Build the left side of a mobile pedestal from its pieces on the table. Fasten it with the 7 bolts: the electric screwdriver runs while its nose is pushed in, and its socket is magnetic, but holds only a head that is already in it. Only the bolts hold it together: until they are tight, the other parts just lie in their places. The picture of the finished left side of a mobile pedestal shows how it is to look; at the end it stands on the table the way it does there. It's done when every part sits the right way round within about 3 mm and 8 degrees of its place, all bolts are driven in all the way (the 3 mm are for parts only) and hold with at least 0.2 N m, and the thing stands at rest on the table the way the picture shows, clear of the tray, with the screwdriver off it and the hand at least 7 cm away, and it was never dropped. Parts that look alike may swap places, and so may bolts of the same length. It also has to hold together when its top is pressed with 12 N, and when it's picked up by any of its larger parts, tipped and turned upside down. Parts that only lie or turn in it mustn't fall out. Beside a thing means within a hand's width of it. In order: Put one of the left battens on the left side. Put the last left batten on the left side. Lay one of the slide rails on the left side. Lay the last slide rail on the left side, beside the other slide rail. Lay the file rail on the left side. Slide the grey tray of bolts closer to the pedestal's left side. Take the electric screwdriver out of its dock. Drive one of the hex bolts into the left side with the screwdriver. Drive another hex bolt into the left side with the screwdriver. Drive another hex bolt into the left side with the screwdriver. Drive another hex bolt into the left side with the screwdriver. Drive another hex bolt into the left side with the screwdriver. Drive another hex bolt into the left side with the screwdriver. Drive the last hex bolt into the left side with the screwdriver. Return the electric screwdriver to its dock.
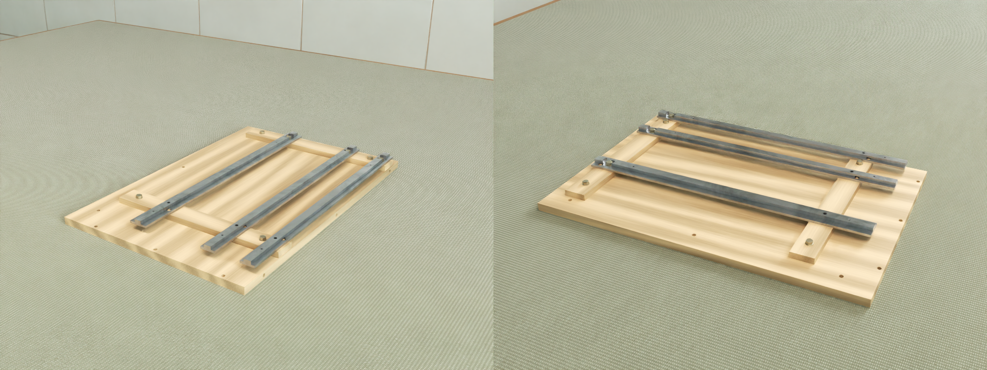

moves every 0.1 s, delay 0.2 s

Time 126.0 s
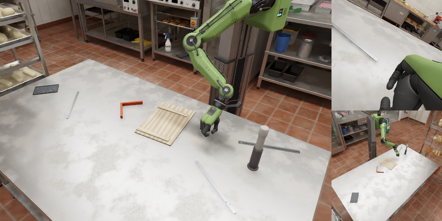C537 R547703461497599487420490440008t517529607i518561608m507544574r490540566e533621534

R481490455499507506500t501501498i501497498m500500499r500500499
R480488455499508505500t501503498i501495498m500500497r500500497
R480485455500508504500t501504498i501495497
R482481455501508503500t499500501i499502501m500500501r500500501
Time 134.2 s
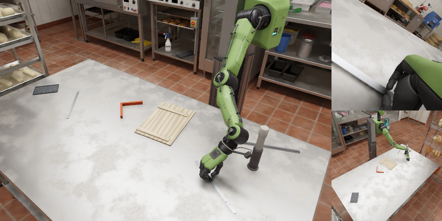C537 R541715412493600498409493459004t517533607i518560608m507544574r490540566e566648496

R499501499
R500502499
R500502500
R499502500
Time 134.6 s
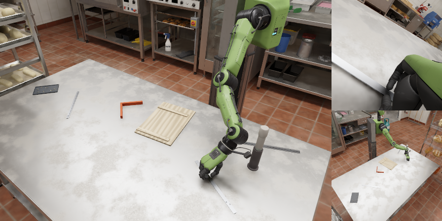C537 R540715412493600498409493459004t517533607i518560607m507544574r490540566e566648496

R499502500500500500500i500501501
hold
hold
R500500500
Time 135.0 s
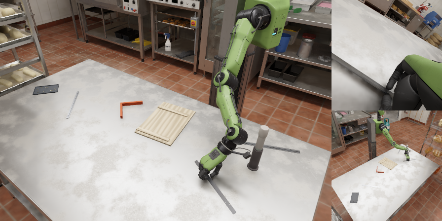C537 R540716412493600498409493459004t517533607i518561608m507544574r490540566e566648496

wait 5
Rt500501500
Rt500502499i500498499
Rt500503498i500496498m500500498r500501498
R499500500m500500497r500500497
Rm500500497
R499500500m500500497r500500497
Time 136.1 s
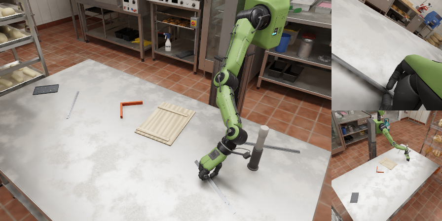C537 R540716412493600498409493459001t517535605i518560607m507544573r490540565e566648495

Ri500499500m500500497r500500497
Rt500501500m500500497
R499500499i500499500m500500497r500501498
hold
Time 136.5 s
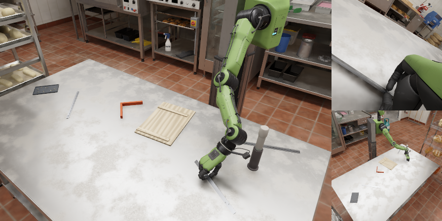C537 R539716412493600498409493459000t517536605i519558606m507544569r490540561e566648495

Rt501502500i500499500r500501499
Ri500499500
hold
Ri500498500
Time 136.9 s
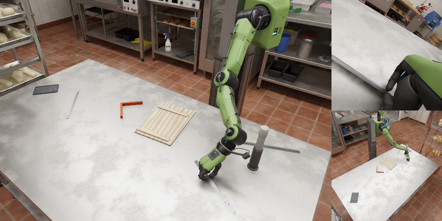C537 R539716412493600498409493459000t517537605i519557607m507544566r490541559e566647495

hold
hold
hold
Rt500502499
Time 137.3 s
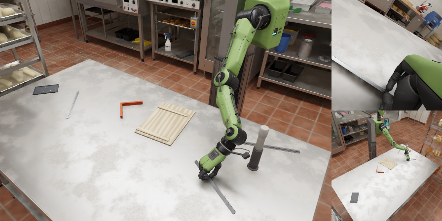C537 R539716412493600498409493459000t518537605i519557607m507544566r490541559e566647495

R499500500
hold
R498499499t500502500
hold
R498498499i500498499
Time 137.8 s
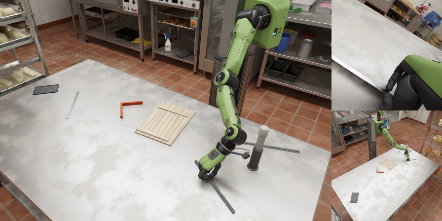C537 R539716412493600498409493459000t518537605i519557607m507544566r490541559e566647495

R498499499
R497499499t500502500
R497499499i500499500
R497500499t500501500
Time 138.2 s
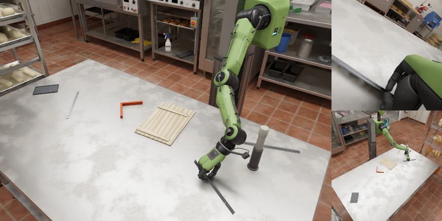C537 R538715411493600498409493459000t517538605i519555607m507544566r490541559e566647494

R496500499t500500499i500499500
R496500499t500499500i500501500
R495500498t500498500i500503499
R495500498t501500500i500501499
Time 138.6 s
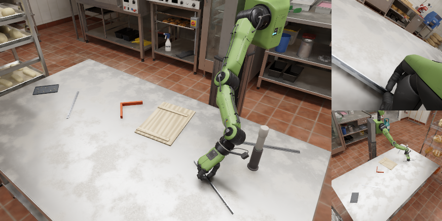C537 R537715411493600498409493459000t517537605i519555607m507544566r490541559e566646494

R495500498t500499500i500501500
R496498498t500493502i499506501m500500501r500500501
R497495498500500501500t500491502i499507500m500500504r500499504
R499492500502500501500t500494502i499505501m499500506r500499505
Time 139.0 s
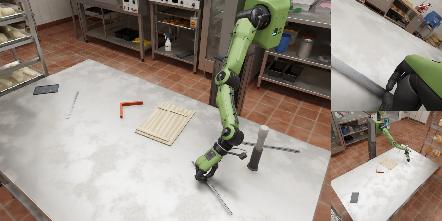C537 R535715410493600498409493459000t518536605i519558607m507544566r490541559e567645492

R501485500503501502500t500498500m499500506r500499504
R503483501503502502500r500500503
R503490502502501501500m500500502
hold
